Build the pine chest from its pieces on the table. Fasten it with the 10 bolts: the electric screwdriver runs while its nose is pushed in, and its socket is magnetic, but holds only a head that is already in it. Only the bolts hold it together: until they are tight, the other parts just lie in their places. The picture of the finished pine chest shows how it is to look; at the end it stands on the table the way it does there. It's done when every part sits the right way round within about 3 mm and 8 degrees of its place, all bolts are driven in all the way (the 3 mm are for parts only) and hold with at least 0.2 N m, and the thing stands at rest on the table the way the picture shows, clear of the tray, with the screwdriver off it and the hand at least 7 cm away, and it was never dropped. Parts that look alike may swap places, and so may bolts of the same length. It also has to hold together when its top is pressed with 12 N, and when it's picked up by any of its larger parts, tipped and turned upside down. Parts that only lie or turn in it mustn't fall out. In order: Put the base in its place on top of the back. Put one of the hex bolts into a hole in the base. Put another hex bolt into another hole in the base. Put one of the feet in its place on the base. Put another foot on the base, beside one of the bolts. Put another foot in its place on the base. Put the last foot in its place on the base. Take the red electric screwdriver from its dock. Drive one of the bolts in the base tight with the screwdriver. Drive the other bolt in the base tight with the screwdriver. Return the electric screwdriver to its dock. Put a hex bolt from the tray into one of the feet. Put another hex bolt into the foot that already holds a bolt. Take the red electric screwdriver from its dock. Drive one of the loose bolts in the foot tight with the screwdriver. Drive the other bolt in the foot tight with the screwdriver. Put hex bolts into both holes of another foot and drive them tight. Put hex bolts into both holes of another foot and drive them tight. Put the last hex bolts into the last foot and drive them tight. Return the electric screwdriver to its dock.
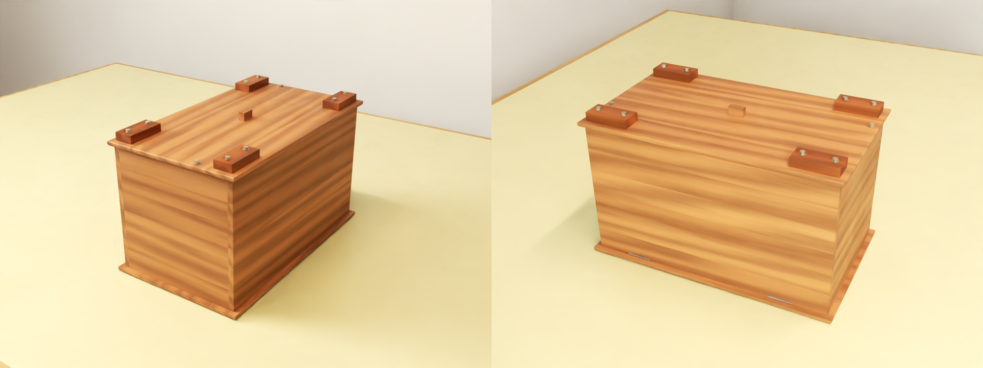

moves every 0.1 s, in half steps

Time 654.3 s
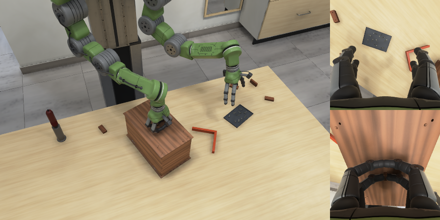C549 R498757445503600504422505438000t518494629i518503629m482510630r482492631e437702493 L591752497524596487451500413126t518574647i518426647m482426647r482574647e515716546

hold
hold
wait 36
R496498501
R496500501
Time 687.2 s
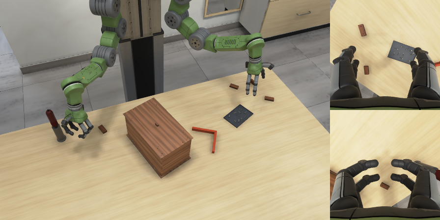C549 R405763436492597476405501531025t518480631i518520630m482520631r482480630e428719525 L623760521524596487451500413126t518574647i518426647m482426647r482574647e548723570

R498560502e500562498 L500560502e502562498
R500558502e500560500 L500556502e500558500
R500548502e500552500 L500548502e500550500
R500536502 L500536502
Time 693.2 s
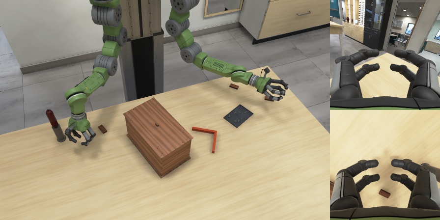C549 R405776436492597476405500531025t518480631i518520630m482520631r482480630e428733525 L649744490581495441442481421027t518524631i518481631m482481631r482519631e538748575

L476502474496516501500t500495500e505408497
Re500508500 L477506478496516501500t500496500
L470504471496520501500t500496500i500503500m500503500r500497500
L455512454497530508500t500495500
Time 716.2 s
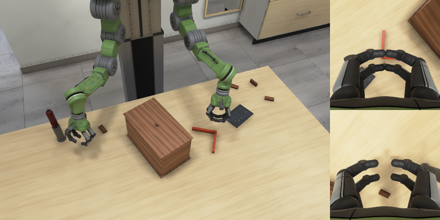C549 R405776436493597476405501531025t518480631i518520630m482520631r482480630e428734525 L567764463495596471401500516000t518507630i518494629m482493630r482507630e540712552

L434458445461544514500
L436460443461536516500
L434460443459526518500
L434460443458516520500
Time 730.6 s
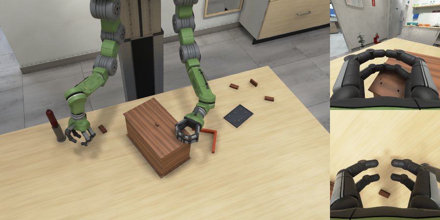C549 R405776436493597476405501531025t518480631i518520630m482520631r482480630e428734525 L524751425451506413413501549000t518507630i518494630m482494630r482507630e534734553

hold
hold
hold
hold
Le500510500
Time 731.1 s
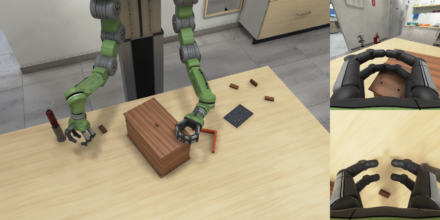C549 R405776436493597476405501531025t518480631i518520630m482520631r482480630e428734525 L524751425451506413413501549000t518507630i518494630m482494630r482507630e534734552

hold
hold
L500496502
hold
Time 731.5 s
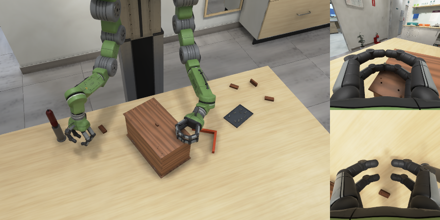C549 R405776436492597476405501531025t518480631i518520630m482520631r482480630e428734525 L524751425451506413413501549000t518507630i518494630m482494630r482507630e534735553

hold
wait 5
L502500502
hold
L502500502
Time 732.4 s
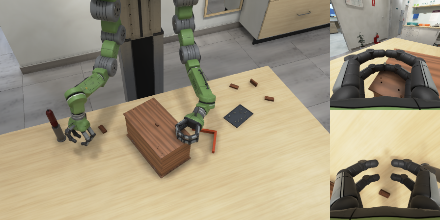C549 R405776436493597476405501531025t518480631i518520630m482520631r482480630e428734525 L524751425451506413413501549000t518507630i518494630m482494630r482507630e534735553

Lt500498500m500501499
Lt500501500i500499500m500499500r500501500
Lt500505501i500495501m500495501r500505501
Lt500507501i500493501m500493501r500507501
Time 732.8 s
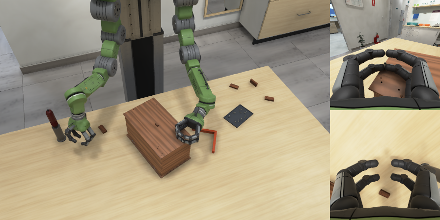C549 R405776436493597476405501531025t518480631i518520630m482520631r482480630e428734525 L524751425451506413413501549003t518510631i518491630m482491630r482509630e534735553

hold
Lt500503500
hold
Lm500499500
hold
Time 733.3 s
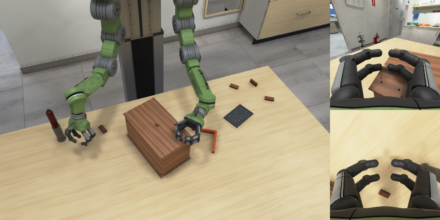C549 R405776436493597476405501531025t518480631i518520630m482520631r482480630e428734525 L524751425451506413413501549012t518514631i518486631m482486631r482514631e534735553

L500494502
L500492502
L502492502
hold
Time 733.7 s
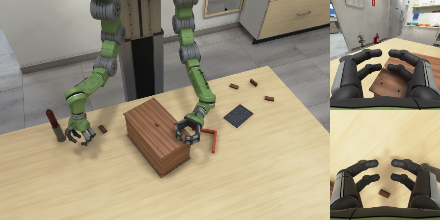C549 R405776436493597476405501531025t518480631i518520630m482520631r482480630e428734525 L524750425451506413413501549012t518514631i518486631m482486631r482514631e534735553

hold
hold
Le500518500
Re500500498
Le500510500
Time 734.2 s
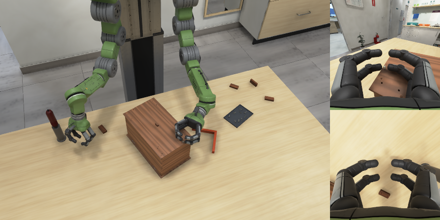C549 R405777436493597476405501531025t518480631i518520630m482520631r482480630e428735524 L524751425451506413413501549012t518514631i518486631m482486631r482514631e534737553

L500494502
hold
hold
hold
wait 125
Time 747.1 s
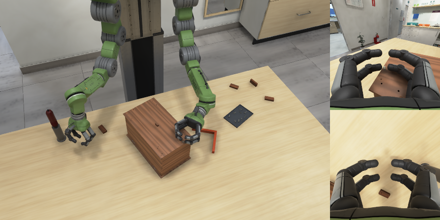C549 R405776436493597476405501531025t518480631i518520630m482520631r482480630e428735524 L524750425451506413413501549012t518514631i518486631m482486631r482514631e534738553

L503494505
L505486509
L516480515505496497500
L529476521511490494500
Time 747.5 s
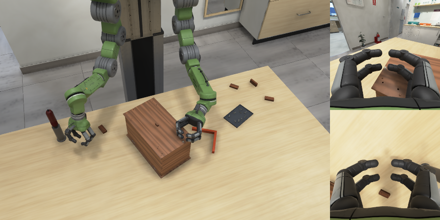C549 R405776436493597476405501531025t518480631i518520630m482520631r482480630e428735524 L526748426453509412412501547012t518514631i518486631m482486631r482514631e534737555

L549480524522484491500
L565488527528480488500
L581502527533478487500
L591514529534478487500
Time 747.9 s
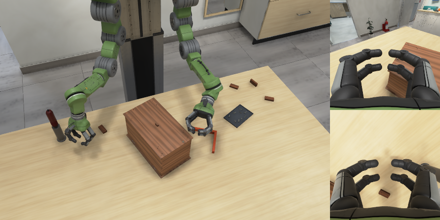C549 R405776436493597476405501531025t518480631i518520630m482520631r482480630e428735524 L541747432468530410406500534012t518514631i518486631m482486631r482514631e535733559

L594524532534478489500
L595530536532480491500t500499500i500501500m500501500
L590532543530482493500
L585532548528484492500
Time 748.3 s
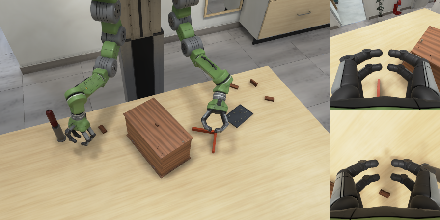C549 R405776436493597476405501531025t518480631i518520630m482520631r482480630e428735524 L560754439482551416402500521010t518513631i518487631m482487631r482514631e537728560

L580534554527484494500
L580536558525486496500
L577536561525486496500
L574536565525486496500
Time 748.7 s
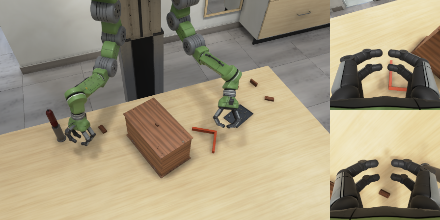C549 R405776436493597476405501531025t518480631i518520630m482520631r482480630e428735524 L577762451492566425401500511010t518513631i518487631m482487631r482514631e540727562

L570536568525486498500
L568540570524486500500
L565542571525486498500
L563542573525486498500
